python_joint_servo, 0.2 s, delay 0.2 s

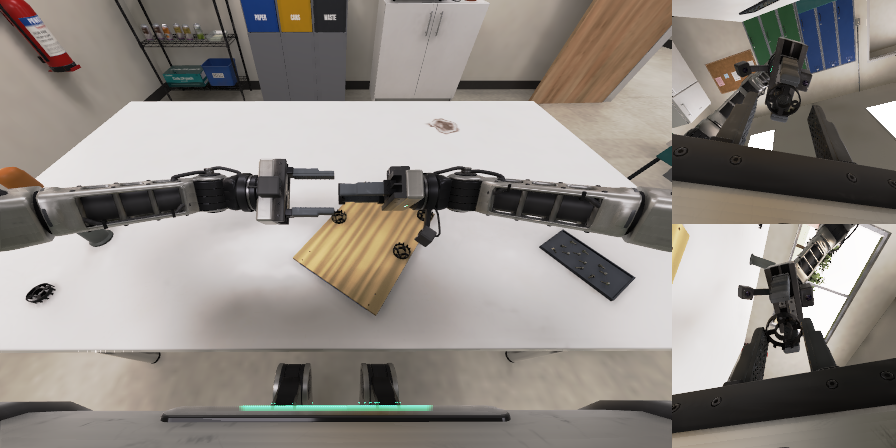R joints 70 51 -97 103 5 38 119, 410 -20 163, 1 100 -2, -52 2 86, 37. L joints 70 50 -97 102 7 38 29, 410 14 165, 0 -100 0, 87 0 50, 56. Torso joints 345. Base. Head 0 52. Camera 115 0 450, 62 0 -79, 0 -100 0
right.servo_j([1.220, 0.888, -1.691, 1.793, 0.095, 0.657, 2.084])
right.gripper.move(0.037)
left.servo_j([1.222, 0.868, -1.699, 1.781, 0.127, 0.667, 0.502])
left.gripper.move(0.056)
torso.move(0.345)
base.move(0.000, 0.000, 0.000)
head.move(-0.002, 0.908)

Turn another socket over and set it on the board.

right.servo_j([1.445, 0.857, -1.856, 1.889, -0.186, 0.477, 2.091])
right.gripper.move(0.027)
left.servo_j([1.367, 1.074, -1.802, 1.852, -0.028, 0.751, 0.636])
head.move(0.000, 0.906)
